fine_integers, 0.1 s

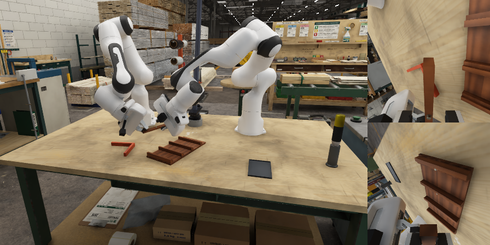R 508 -139 138, -8 77 -63, -36 -61 -71, 16. L 453 -73 149, -19 -68 -71, 37 62 -69, 36. Camera 1548 340 538, -92 -25 -31, -25 97 -2
50807,-13877,13813,-22359,3675,2893,1592,45274,-7290,14910,-6540,-28010,11796,3639

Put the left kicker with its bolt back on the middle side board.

50809,-13866,13816,-22350,3680,2901,13,45070,-7963,14189,-6528,-28073,11781,3639
